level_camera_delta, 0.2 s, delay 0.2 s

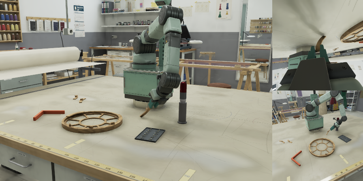R 87 380 1371, -31 71 64, -90 0 -44, 18. Camera 465, 0 22 98, 100 0 0

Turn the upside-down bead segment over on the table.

R506508488475500488495
